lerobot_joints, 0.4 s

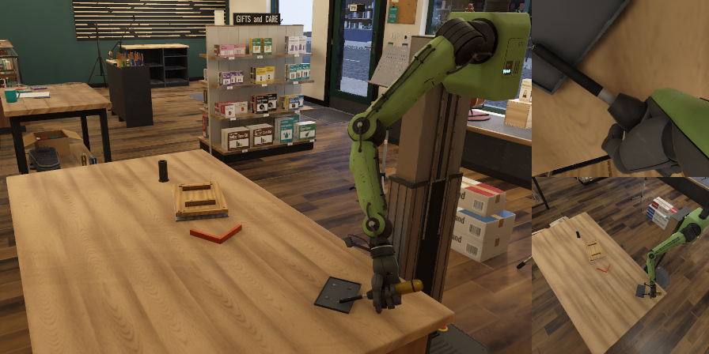R joints -31 36 67 -1 -98, 253 -534 46, 73 -63 -26, 6 44 -89, 0, tips 35 65 102, 20 39 66, 5 38 66, -10 36 60. Torso joints 889. Base. Camera 936 -1290 750, -81 48 -34, 51 86 1
{"j1.pos": -30.6, "j2.pos": 35.8, "j3.pos": 67.3, "j4.pos": -1.1, "j5.pos": -97.8, "grip.pos": 0, "thumb_x.pos": 35.0, "thumb_y.pos": 64.6, "thumb_z.pos": 102.2, "index_x.pos": 20.3, "index_y.pos": 39.0, "index_z.pos": 66.0, "middle_x.pos": 5.3, "middle_y.pos": 38.1, "middle_z.pos": 65.7, "ring_x.pos": -9.8, "ring_y.pos": 35.8, "ring_z.pos": 59.7, "t1.pos": 888.8, "forward.pos": 0.0, "left.pos": 0.0, "turn_left.pos": 0.0}

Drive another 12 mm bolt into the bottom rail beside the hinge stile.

{"j1.pos": -31.5, "j2.pos": 36.4, "j3.pos": 67.5, "j4.pos": -0.6, "j5.pos": -96.9, "grip.pos": 0, "thumb_x.pos": 34.7, "thumb_y.pos": 65.4, "thumb_z.pos": 101.7, "index_x.pos": 20.8, "index_y.pos": 47.0, "index_z.pos": 57.0, "middle_x.pos": 5.2, "middle_y.pos": 46.2, "middle_z.pos": 59.9, "ring_x.pos": -10.3, "ring_y.pos": 43.6, "ring_z.pos": 54.2, "t1.pos": 888.9, "forward.pos": 0.0, "left.pos": 0.0, "turn_left.pos": 0.0}
